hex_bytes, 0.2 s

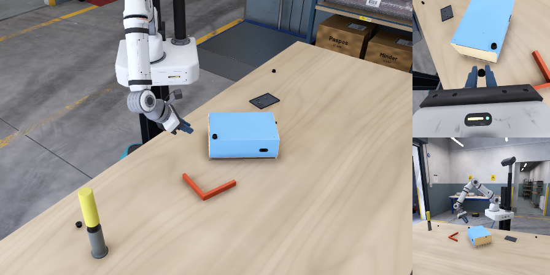R -66 842 1175, 60 71 37, 40 13 -91, 17. Base. Camera 978, 0 60 80, 100 0 0

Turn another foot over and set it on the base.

9177138B485B9A8766E84800800800
